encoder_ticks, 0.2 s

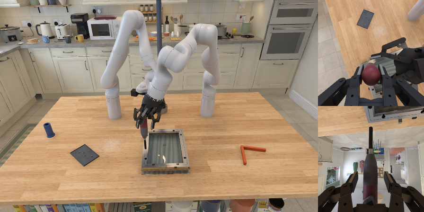R joints 71 29 14 127 96 53 27, 499 -83 243, 90 -15 -41, 17 99 0, 61. L joints 29 40 -3 55 -23 80 -98, 520 -88 298, -15 -40 -91, -94 34 0, 34. Camera 1246 -21 798, -86 1 -52, 2 100 -2
2858,2375,2203,3488,3135,2651,2355,61,2375,2508,2012,2674,1786,2962,933,34

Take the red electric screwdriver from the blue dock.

2892,2342,2186,3497,3071,2678,2390,61,2375,2507,2012,2673,1786,2964,933,0
